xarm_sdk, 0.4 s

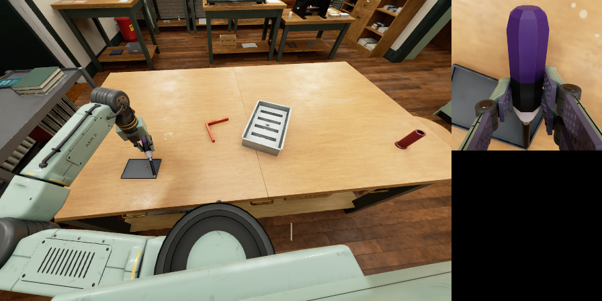R 665 273 829, 10 3 -99, 24 -97 0, 30. Base. Head -8 54. Camera 229 -10 1341, 58 -8 -81, -14 -99 0
arm.set_servo_cartesian([665.4, 273.2, 828.7, -179.8, -5.8, 13.9])
arm.set_gripper_position(214)
base.move(0.0, 0.0, 0.0)
head.move(-7.9, 53.9)

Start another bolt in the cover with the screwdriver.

arm.set_servo_cartesian([664.2, 271.4, 830.7, -180.0, -6.2, 14.0])
arm.set_gripper_position(0)
